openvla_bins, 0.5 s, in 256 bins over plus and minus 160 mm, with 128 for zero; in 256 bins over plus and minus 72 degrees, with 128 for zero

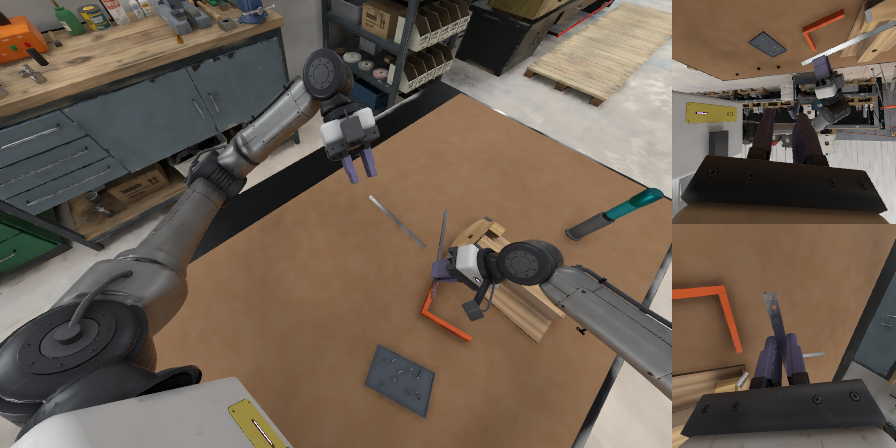R 243 112 526, -51 28 81, -78 -55 -30, 10. L 50 -96 432, 35 91 21, 93 -37 3, 24. Base. Head 40 60. Camera 665, 0 -50 -87

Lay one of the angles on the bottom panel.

174 126 151 97 160 171 20 128 128 128 128 128 128 66 128 128 128 128 128
